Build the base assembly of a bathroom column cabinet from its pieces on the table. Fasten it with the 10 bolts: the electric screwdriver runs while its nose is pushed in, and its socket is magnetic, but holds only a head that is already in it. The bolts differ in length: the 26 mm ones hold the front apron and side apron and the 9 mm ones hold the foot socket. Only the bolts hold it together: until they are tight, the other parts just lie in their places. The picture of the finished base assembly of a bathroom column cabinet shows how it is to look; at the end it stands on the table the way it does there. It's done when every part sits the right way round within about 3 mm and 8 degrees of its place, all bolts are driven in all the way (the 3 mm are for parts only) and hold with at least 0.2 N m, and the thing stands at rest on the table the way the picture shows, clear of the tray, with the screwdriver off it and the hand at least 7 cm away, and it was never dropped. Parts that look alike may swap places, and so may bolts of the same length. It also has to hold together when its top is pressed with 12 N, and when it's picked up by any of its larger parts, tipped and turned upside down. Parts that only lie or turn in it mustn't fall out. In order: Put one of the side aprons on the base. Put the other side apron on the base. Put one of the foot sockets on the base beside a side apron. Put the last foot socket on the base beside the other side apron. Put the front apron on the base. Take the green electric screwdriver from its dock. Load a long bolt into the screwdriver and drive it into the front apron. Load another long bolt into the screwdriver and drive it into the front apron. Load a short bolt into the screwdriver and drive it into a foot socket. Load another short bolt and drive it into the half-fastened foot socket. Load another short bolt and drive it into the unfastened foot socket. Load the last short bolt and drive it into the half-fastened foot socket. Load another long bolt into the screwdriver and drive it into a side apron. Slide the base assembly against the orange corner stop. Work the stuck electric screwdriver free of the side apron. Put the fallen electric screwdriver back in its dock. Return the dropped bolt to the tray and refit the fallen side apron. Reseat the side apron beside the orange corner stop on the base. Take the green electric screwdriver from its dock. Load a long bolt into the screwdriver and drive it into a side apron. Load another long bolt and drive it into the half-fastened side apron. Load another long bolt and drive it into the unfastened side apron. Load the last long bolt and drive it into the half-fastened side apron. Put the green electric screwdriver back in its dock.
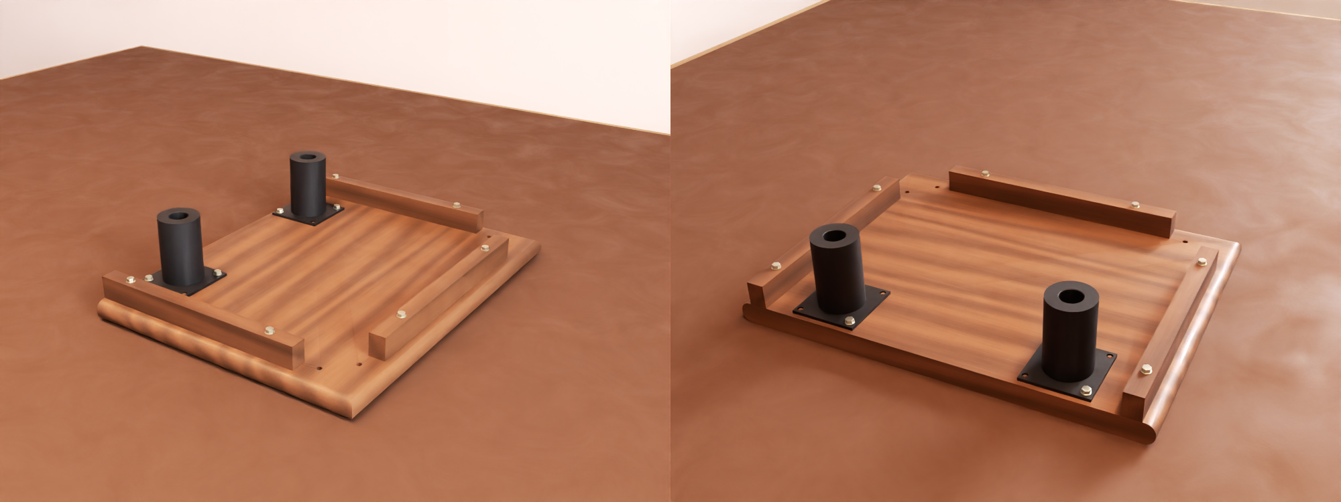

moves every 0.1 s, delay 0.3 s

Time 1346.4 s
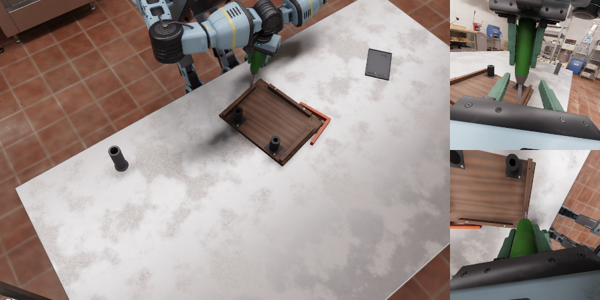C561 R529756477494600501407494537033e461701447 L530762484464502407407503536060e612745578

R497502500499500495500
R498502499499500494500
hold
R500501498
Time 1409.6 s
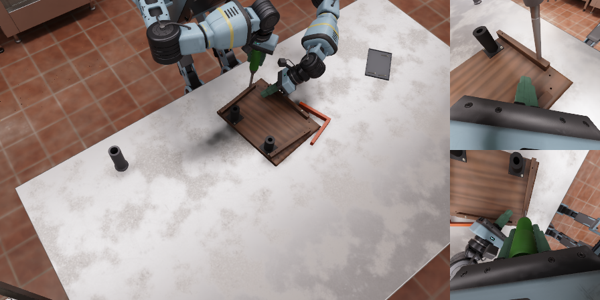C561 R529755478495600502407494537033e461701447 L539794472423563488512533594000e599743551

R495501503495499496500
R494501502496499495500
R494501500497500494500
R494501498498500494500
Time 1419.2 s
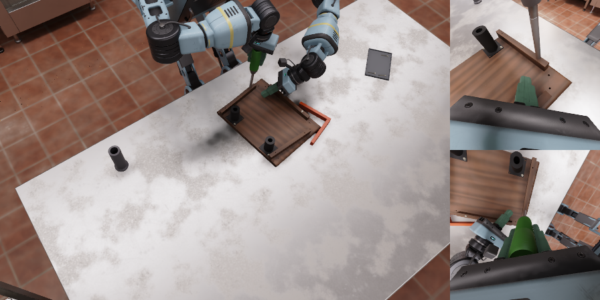C561 R530755478495600504407494536033e460701447 L539794472424563488512533594000e599743551

hold
R499502498
hold
hold
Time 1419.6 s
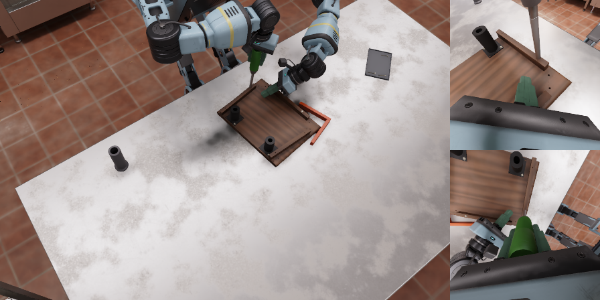C561 R529755478495600503407495536033e460701447 L539794472424563488512533594000e599743551

R500503498
hold
R500501498
R500503498
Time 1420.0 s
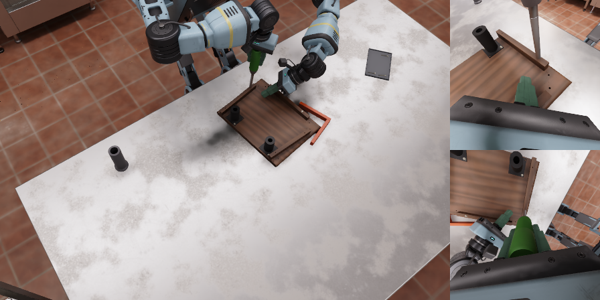C561 R529755478495600504407494536032e460701447 L539794472424563488512533594000e599743551

R500502498
hold
hold
R500502498
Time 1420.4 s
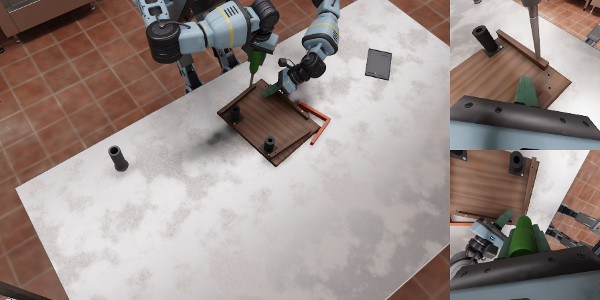C561 R529755478496600503407495536033e460701447 L539794472424564488512533594000e599742551

hold
hold
hold
hold
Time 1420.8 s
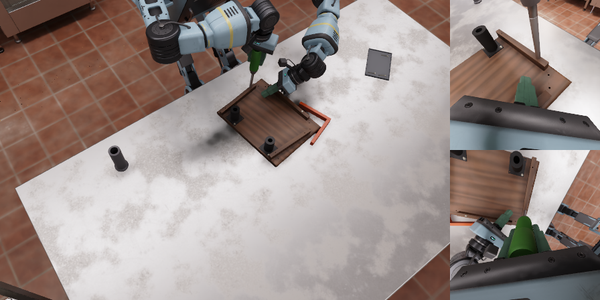C561 R529755478496600504407495536033e460701447 L539794472424564488512533594000e599743551

hold
hold
hold
hold
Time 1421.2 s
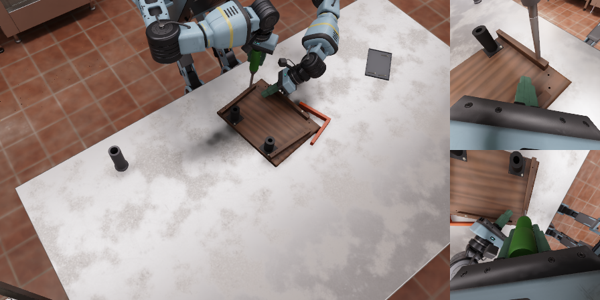C561 R529755478496600504407495536033e460701447 L539794472424564488512533594000e599743551

hold
hold
hold
hold
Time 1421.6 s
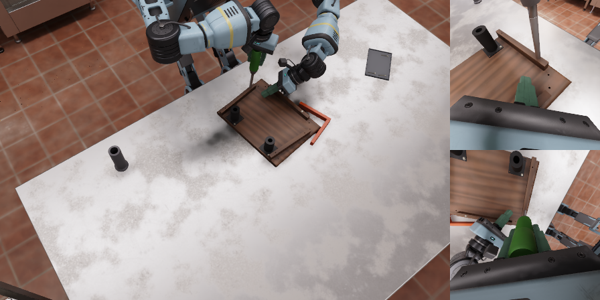C561 R530755478495600504407494536033e460701447 L539794472424564488512533594000e599743551

R500502498499500501500
hold
hold
R500503498
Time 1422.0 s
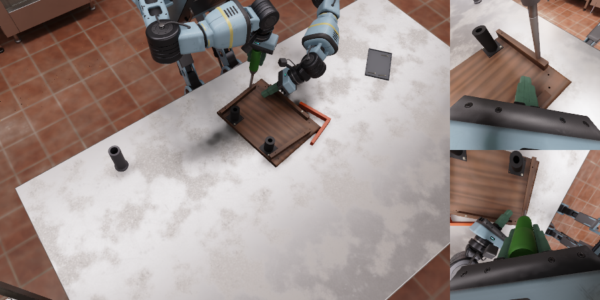C561 R529755478495600504407494536033e460701447 L539794472424564488512533594000e599743551

R500503498
hold
hold
hold
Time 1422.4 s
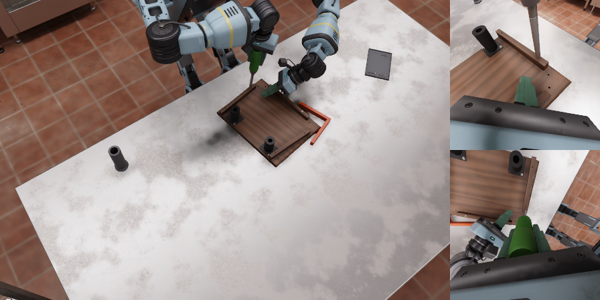C561 R529755478495600504407494536033e460701447 L539794472424564488512533594000e599742551

hold
hold
hold
hold
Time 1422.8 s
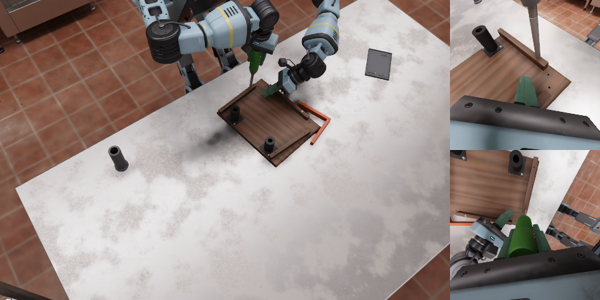C561 R529755478496600503407495536033e460701447 L539794472424564488512533594000e599742551

hold
hold
hold
R500503497
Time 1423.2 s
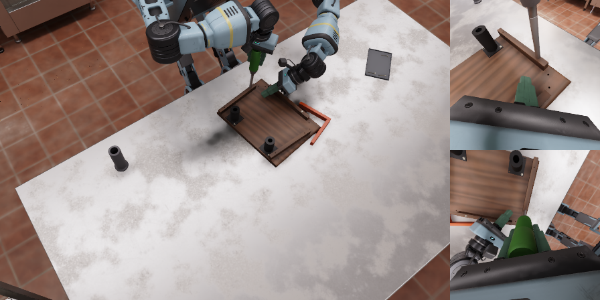C561 R529755478495600504407494537033e460701447 L539794472424564488512533594000e599743551

R500503497
hold
R500502497
hold
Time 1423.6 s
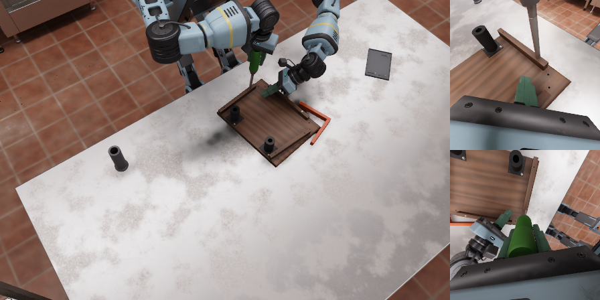C561 R529755478496600504407495536033e460701447 L539794472424564488512533594000e599743551

hold
hold
hold
hold
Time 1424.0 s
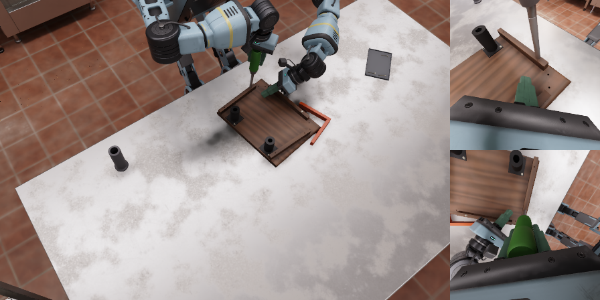C561 R529755478496600504407495537033e460701447 L539794472424564488512533594000e599743551

R500503497499500501523
hold
hold
hold
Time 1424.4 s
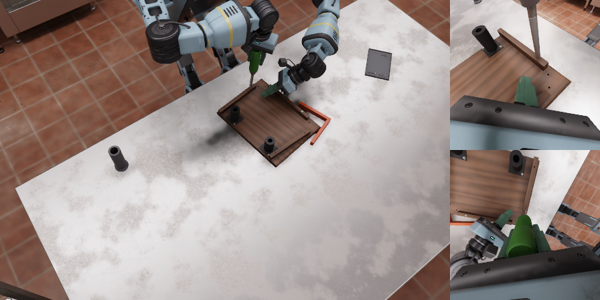C561 R529755478496600504407495536033e460701447 L539794472424564488512533594000e599743551

hold
hold
hold
hold
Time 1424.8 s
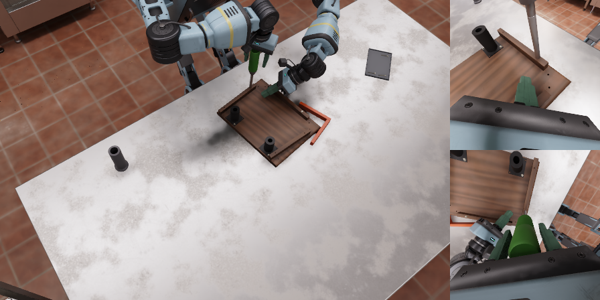C561 R529756478495600502407495537056e461701447 L539794472424564488512533594000e599743551

hold
hold
hold
hold
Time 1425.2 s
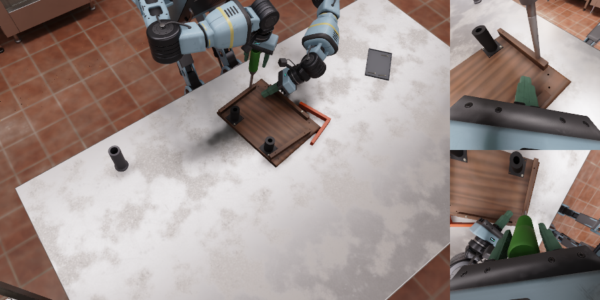C561 R529756478495600502407495537056e461701447 L539794472424564488512533594000e599743551

hold
hold
hold
hold
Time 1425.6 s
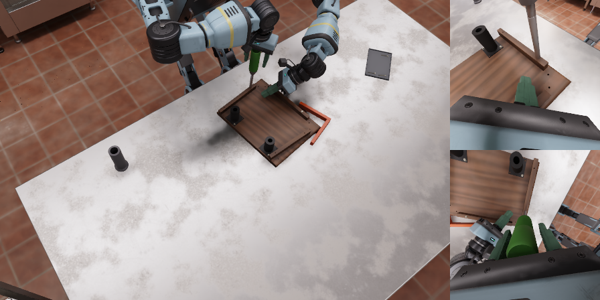C561 R529756478495600502407495537056e461701447 L539794472424564488512533594000e599743551

hold
hold
hold
hold
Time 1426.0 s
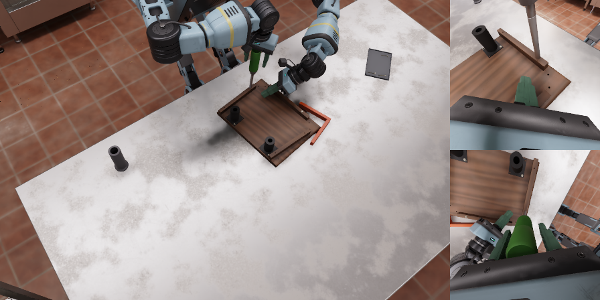C561 R529756478495600502407495537056e461701447 L539794472424564488512533594000e599743551

hold
hold
hold
hold
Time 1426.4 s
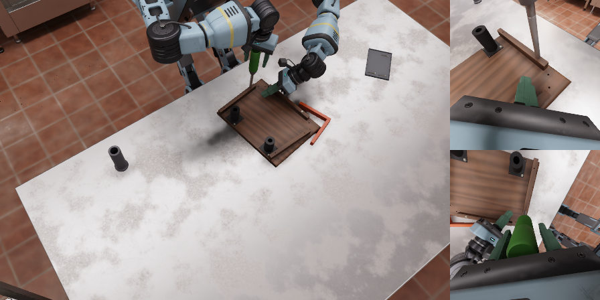C561 R529756478495600502407495537056e461701447 L539794472424564488512533594000e599743551

hold
hold
hold
hold
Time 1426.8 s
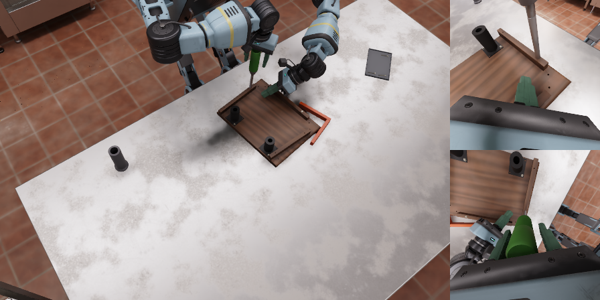C561 R529756478495600502407495537056e461701447 L539794472424564488512533594000e599743551

hold
hold
hold
hold
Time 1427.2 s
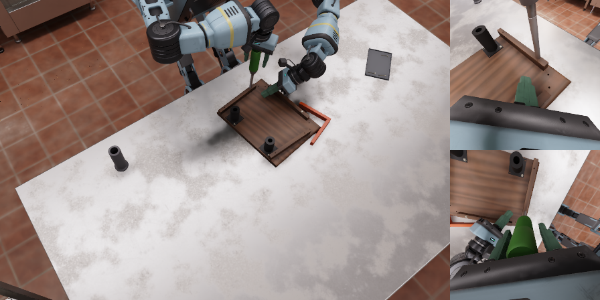C561 R529756478495600502407495537056e461701447 L539794472424564488512533594000e599743551

R499501497501500501500
R498502495503500501500
R497503494504500501500
R498502494503500501500
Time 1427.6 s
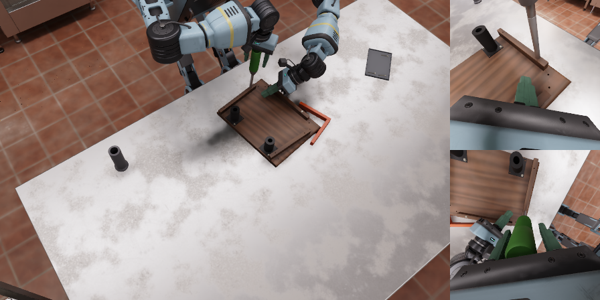C561 R529756478495600502407495537056e461701447 L539794472424564488512533594000e599743551

hold
R500501498
R500501498500500500460
R500501498501500500460
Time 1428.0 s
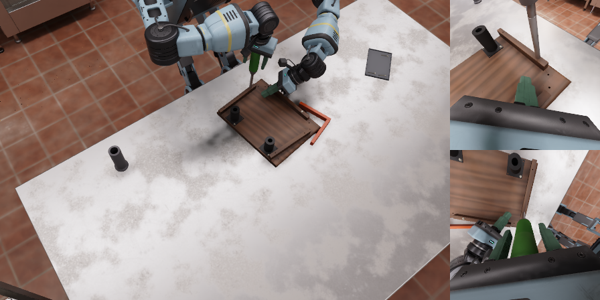C561 R528756476494600507407492536056e459703446 L539794472424564488512533594000e599743551

R500501498501500500460
R500501499500500500490
R498501500500500502490
R498501499501500503490
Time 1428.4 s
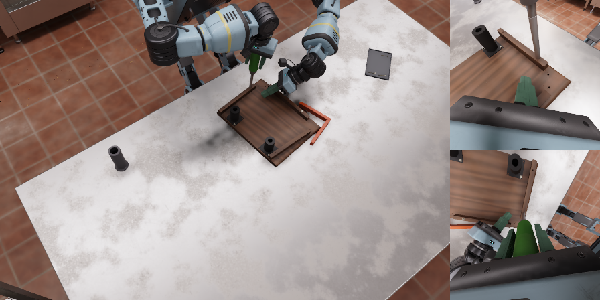C561 R529756475495600507407493536033e458703446 L539794472424564488512533594000e599743551

R498501499501500503490
hold
R498500499
R498500498500500503490
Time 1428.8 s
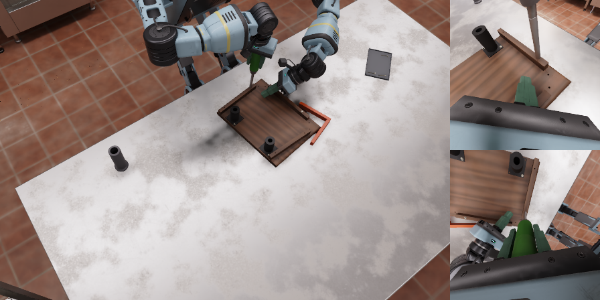C561 R529756475496600507407494536033e458703446 L539794472424564488512533594000e599743551

R498500498499500503490
R497500498499500503490
hold
R497502498
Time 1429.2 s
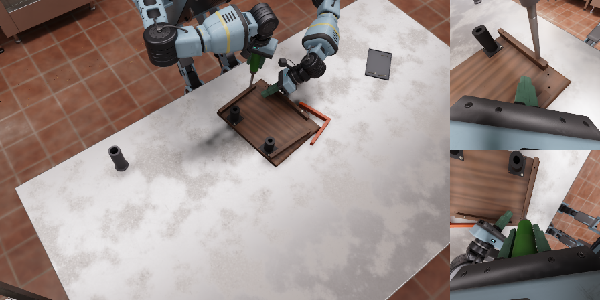C561 R529756476496600507407494536033e458703446 L539794471424563488512533594000e599743551

R498501498
hold
L499514501
L499515501
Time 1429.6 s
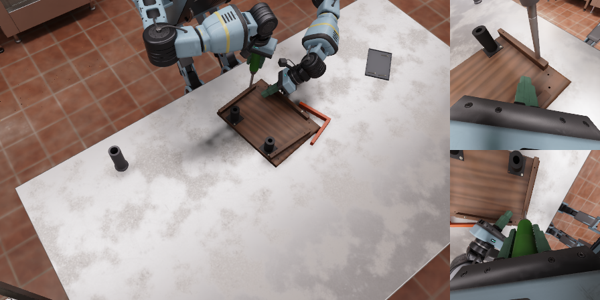C561 R529756476497600507407494536033e458703446 L539794471424563488512533594000e599743551

L499517501
L499518501
L499519501
R498502497 L500521501
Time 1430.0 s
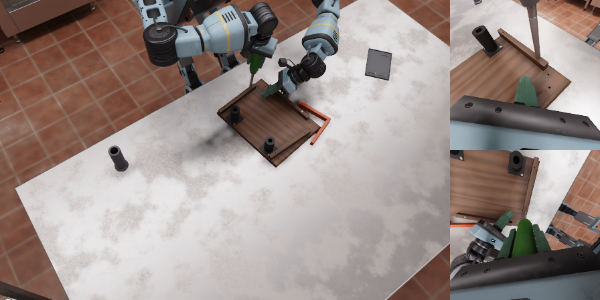C561 R529756476497600507407494536034e458703446 L539794471424563488512533594000e599743551

R498501497
hold
hold
hold
